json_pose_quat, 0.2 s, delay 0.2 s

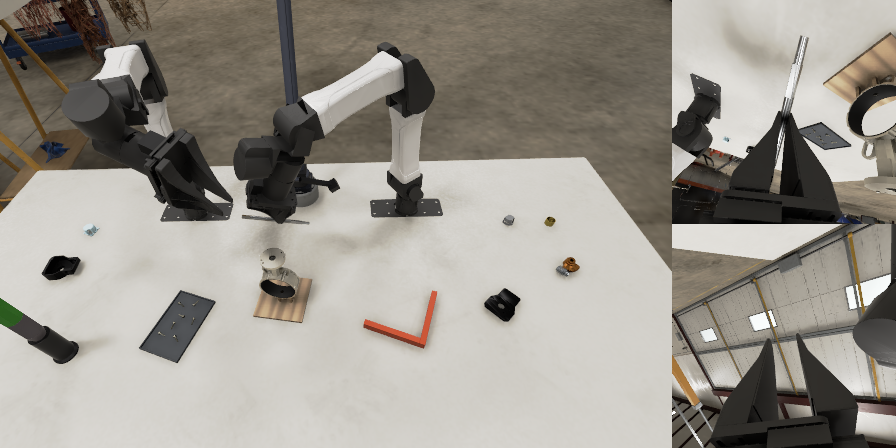R 355 -72 323, 35 90 -27, -91 40 12, 26. L 215 -19 134, -3 -45 -89, 97 20 -13, 8. Camera 752 130 717, -66 -3 -75, 0 100 -3
{"right": {"position": [0.355, -0.072, 0.323], "rotation": [0.476, -0.406, 0.687, 0.371], "gripper": 0.026}, "left": {"position": [0.215, -0.019, 0.134], "rotation": [0.131, 0.604, 0.763, -0.191], "gripper": 0.008}}

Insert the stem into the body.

{"right": {"rotation": [0.475, -0.407, 0.687, 0.371]}, "left": {"position": [0.256, -0.013, 0.159], "rotation": [0.207, 0.544, 0.769, -0.265], "gripper": 0.000}}
